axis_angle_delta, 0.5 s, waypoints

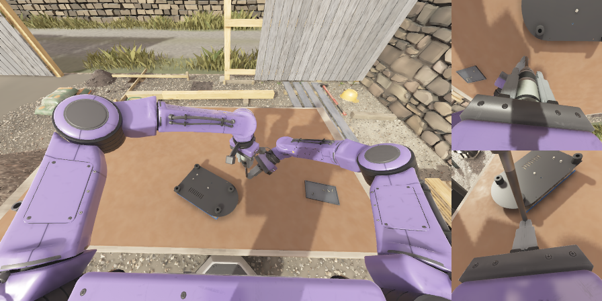R 504 -105 74, -33 69 -64, 90 43 0, 0. L 488 -69 215, 6 -14 -99, 66 75 -7, 34. Base. Camera 127 2 716, 64 1 -77, 2 -100 0

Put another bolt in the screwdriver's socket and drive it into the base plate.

right position: 0.0 0.0 0.0; rotation: 0.94 0.00 -0.35 0.1
left position: 0.0 0.0 0.1; rotation: -0.98 -0.19 0.04 0.4; gripper: 1.0
base: 0.0 0.0 0.0
